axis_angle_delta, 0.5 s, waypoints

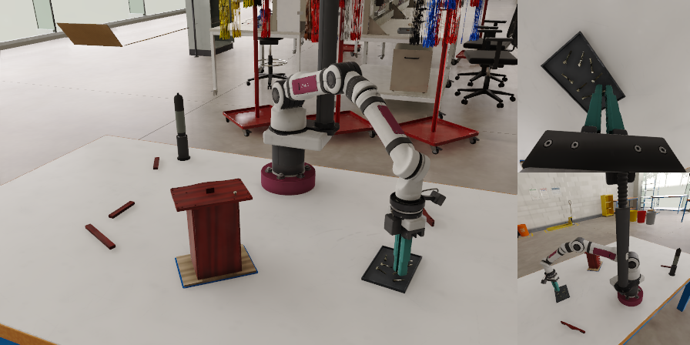R 368 395 29, 0 1 -100, 74 67 1, 6. Camera 1274 463 649, -83 -37 -41, -40 92 -2

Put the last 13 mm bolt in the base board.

position: 4.7 -11.6 11.4; rotation: 0.79 0.20 -0.57 34.4; gripper: 0.0
